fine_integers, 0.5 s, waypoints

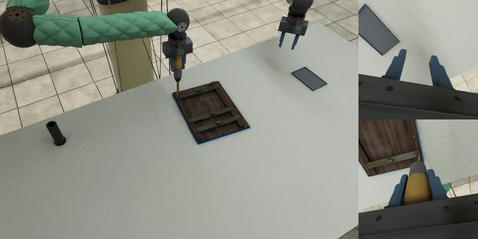R 595 -28 198, -1 -1 -100, -14 -99 1, 35. L 680 487 181, 1 -1 -100, -76 -65 0, 44. Base. Camera 1433 -460 966, -58 30 -76, 47 88 -1
59544,-2759,19822,31269,-2190,-118,3479,67983,48720,18145,28470,-13210,118,4412,0,0,0

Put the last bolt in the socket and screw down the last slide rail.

59501,-2755,19327,31276,-2188,-112,2531,67980,48707,18171,28476,-13212,113,4412,0,1,-2
